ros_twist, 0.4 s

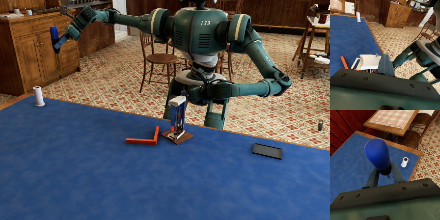R 446 -565 357, 54 -55 -63, -71 -71 1, 34. L 393 72 210, -38 -86 -35, -92 40 0, 0. Base. Camera 1423 456 670, -81 -37 -44, -42 91 1

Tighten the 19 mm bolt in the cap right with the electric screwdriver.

right_twist: {linear: {x: -0.005, y: 0.233, z: 0.009}, angular: {x: 0.00, y: 0.00, z: 0.90}}
right_gripper: {position: 0.000}
left_twist: {linear: {x: -0.001, y: 0.001, z: -0.001}, angular: {x: 0.00, y: 0.00, z: 0.00}}
left_gripper: {position: 0.000}
cmd_vel: {linear: {x: 0.000, y: 0.000}, angular: {z: 0.000}}
